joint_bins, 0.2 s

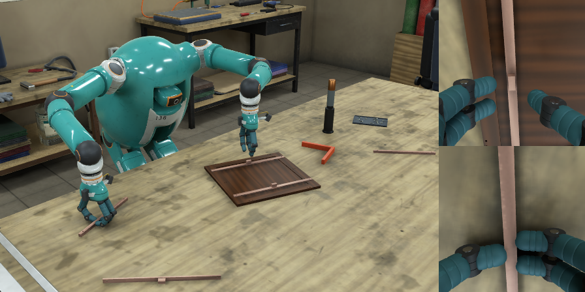R joints 77 86 -59 60 -83 78 151, 532 -588 -1, 1 -1 -100, 93 38 0, 5, tips 0 -12 129, 12 10 130, -12 10 130. L joints 112 33 -69 68 -95 93 32, 591 13 69, 0 0 -100, 89 -46 0, 28, tips 0 23 145, 12 -22 147, -12 -22 146. Torso joints 363. Base. Camera 1701 -1177 813, -67 62 -41, 69 73 -1

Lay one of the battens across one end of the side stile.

128 128 128 128 128 128 128 0 128 128 128 128 128 128 128 128 128 128 128 128 128 128 128 128 57 128 128 128 128 128 128 128 128 128 128 128 128 128
